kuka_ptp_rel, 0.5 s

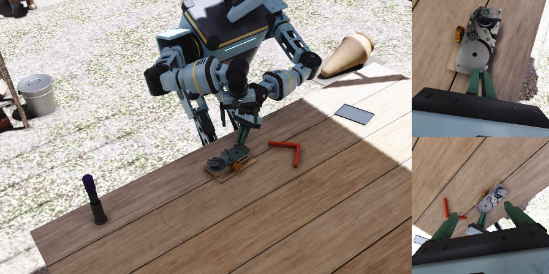R joints 136 47 -89 87 -80 103 71, 556 -302 267, 0 0 -100, -51 -86 0, 104. L joints 101 -4 -87 87 63 -62 11, 437 -215 58, 12 -52 -85, -99 -17 -4, 8. Torso joints 361. Base. Camera 1669 -1110 1288, -68 40 -62, 56 82 -8

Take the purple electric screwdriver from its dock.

L: GRIP(23.2)
